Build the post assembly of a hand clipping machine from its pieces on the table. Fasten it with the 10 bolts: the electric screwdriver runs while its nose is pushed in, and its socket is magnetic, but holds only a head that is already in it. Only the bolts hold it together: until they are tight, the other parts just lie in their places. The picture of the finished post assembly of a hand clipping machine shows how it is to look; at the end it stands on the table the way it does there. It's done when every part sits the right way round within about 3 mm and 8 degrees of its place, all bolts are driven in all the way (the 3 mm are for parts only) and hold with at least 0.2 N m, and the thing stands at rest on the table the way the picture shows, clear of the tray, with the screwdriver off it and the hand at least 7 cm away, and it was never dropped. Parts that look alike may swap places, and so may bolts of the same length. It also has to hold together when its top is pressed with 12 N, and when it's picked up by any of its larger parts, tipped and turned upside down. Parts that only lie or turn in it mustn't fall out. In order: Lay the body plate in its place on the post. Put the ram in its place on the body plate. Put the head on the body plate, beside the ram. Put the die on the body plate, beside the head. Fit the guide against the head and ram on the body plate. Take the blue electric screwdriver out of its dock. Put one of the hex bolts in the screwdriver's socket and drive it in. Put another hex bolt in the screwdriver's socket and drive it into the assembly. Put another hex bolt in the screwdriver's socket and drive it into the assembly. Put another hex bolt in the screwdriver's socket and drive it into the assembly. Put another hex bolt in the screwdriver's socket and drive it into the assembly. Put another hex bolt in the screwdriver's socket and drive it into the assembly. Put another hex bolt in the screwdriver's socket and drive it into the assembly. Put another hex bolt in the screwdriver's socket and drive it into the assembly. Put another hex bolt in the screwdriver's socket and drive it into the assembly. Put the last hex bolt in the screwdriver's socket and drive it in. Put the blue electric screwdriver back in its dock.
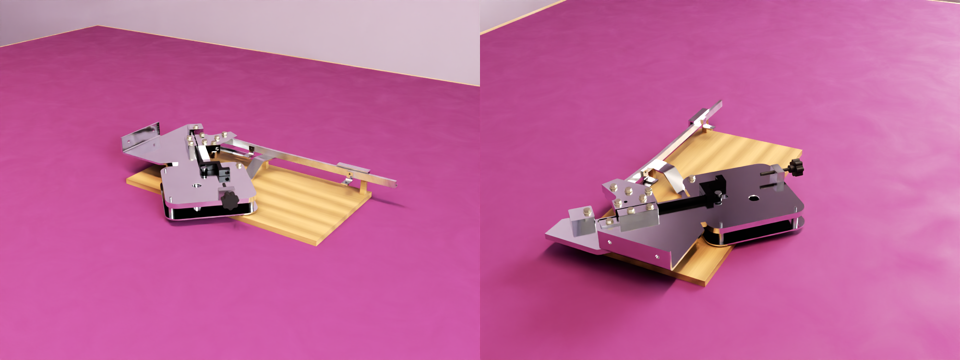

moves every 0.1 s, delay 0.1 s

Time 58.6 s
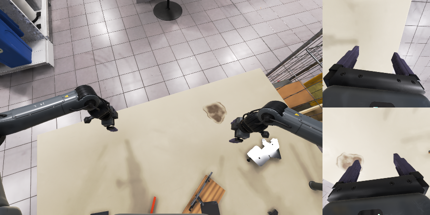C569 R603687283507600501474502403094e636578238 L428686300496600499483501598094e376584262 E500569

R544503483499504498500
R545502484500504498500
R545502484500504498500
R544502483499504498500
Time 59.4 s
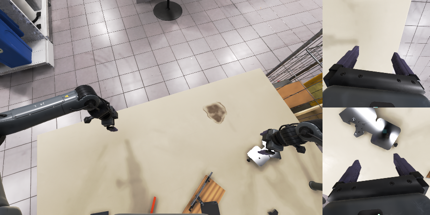C569 R642689268513599498463503407094e643572217 L428686300496600499483501598094e376584262 E500569

R541502482499503498500
R540502483499503498500
R535502485500503499500
R525501489500503499500
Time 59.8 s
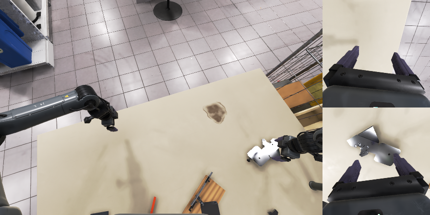C569 R660690260515599496459503409094e644570212 L428686300496600499483501598094e376584262 E500569

R515500494
L499500501
hold
hold
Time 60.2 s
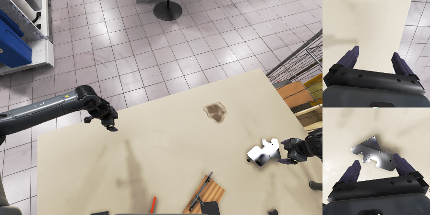C569 R666690257515599496457503410094e644570211 L428686300496600499483501598094e376584262 E500569

hold
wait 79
R500501500500499500500
R500505501499495500500
R499509501497489501494
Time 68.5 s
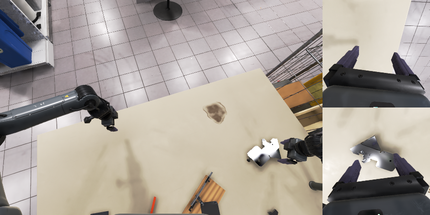C569 R666690257516599496459503409094e644570211 L428686300496600499483501598094e376584262 E500569

R497515502494481503500
R496519502492474504488
R495521502491471504500
R495521502491470505496
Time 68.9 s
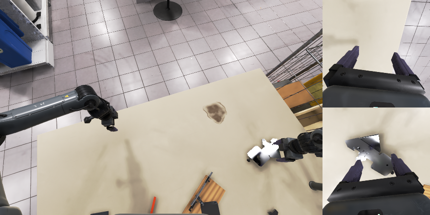C569 R664697259513599491489492401082e643574217 L428686300496600499483501598094e376584262 E500569

R495521502492471506500
R496519502493475505500
R497514501495481504500
R498508501497488503500
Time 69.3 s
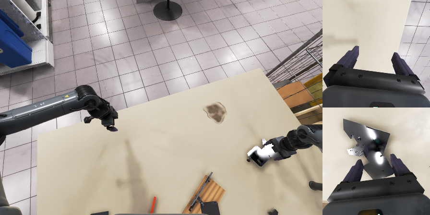C569 R662706261511598484530482407078e639582227 L428686300496600499483501598094e376584262 E500569

R499503500
R500501500499499500503
R500500500
L500500500
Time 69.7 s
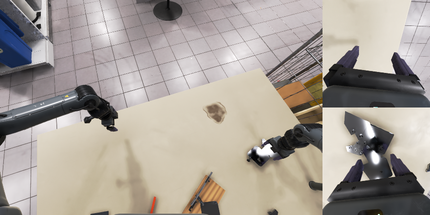C569 R661708261510598482538480410078e638584230 L428686300496600499483501598094e376584262 E500569

hold
R500499500501500500503
R500500500501500500495
hold
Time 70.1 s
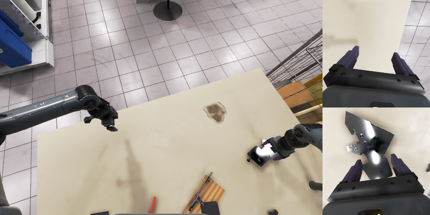C569 R661708261510598483538481409081e638584230 L428686300496600499483501598094e376584262 E500569

hold
hold
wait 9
R501503500
R501509499
